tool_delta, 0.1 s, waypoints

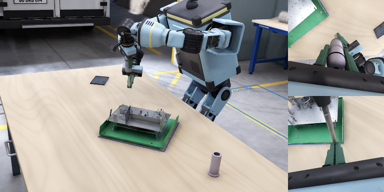R -38 655 1685, -10 66 -74, -99 -2 12, 2. L -49 507 1614, 6 93 37, -44 -30 84, 36. Base. Camera 1546, 2 39 92, 100 -6 0

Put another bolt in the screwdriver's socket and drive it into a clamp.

R501500499500501500498 L500501504500500500464 B500499500
